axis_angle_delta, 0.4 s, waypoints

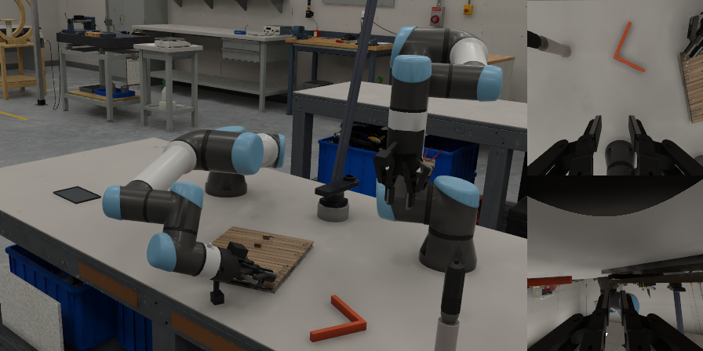R 540 181 48, -87 31 -39, -36 -93 6, 14. L 405 441 276, 1 1 -100, 0 -100 -1, 38. Camera 1555 1042 698, -72 -62 -29, -66 75 3

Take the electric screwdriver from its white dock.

right position: 0.0 -1.0 3.7; rotation: 0.70 -0.58 0.42 10.6; gripper: 6.2
left position: 3.8 5.5 2.9; gripper: 6.1
